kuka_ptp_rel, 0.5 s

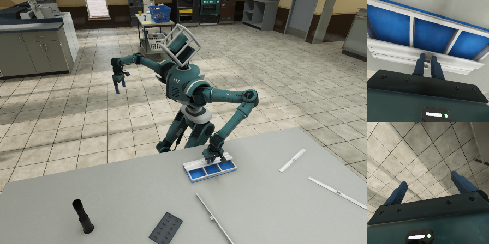R joints 108 72 -91 113 -79 102 -98, 390 -336 261, 1 0 -100, 64 77 0, 110. L joints 69 125 -105 120 -80 61 66, 132 482 51, -5 -25 -97, 98 -20 0, 17. Torso joints 355. Base. Camera 760 1209 999, -42 -70 -57, -86 52 0

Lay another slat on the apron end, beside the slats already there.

L: PTP_REL {A1 -0.18, A2 -0.60, A3 -1.26, A4 -0.03, A5 -0.57, A6 -1.54, A7 0.78}
L: GRIP(0.0)
